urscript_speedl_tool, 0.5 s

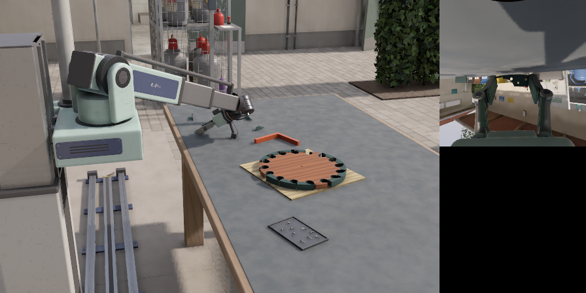R -80 705 2005, -78 55 30, -36 0 -93, 56. Base. Camera 728, 0 37 93, 100 1 0

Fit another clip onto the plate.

speedl(in_tool([0.019, 0.005, -0.185, -0.07, 0.62, 0.28]), a=5)
rq_move(118)
set_base([0.000, 0.000, 0.000])
